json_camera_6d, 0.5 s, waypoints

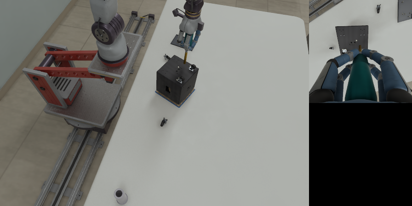R 146 -256 979, 1 54 84, 63 -65 41, 5, tips 20 -11 145, 18 11 145, -18 10 145, -18 -11 145. Base. Camera 1001, 0 -54 -84
{"arm": {"position": [0.146, -0.256, 0.979], "rotation": [-0.773, -0.533, 0.344, 0.634, -0.655, 0.411], "gripper": 0.005, "thumb": [0.020, -0.011, 0.145], "index": [0.018, 0.011, 0.145], "middle": [-0.018, 0.010, 0.145], "ring": [-0.018, -0.011, 0.145]}, "base": [0.000, 0.000, 0.000]}

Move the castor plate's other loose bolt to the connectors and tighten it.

{"arm": {"position": [0.179, -0.265, 0.956], "rotation": [-0.773, -0.534, 0.342, 0.634, -0.648, 0.422], "gripper": 0.000, "thumb": [0.018, -0.003, 0.141], "index": [0.018, -0.004, 0.138], "middle": [-0.018, -0.003, 0.139], "ring": [-0.018, 0.002, 0.139]}, "base": [0.000, -0.001, 0.000]}
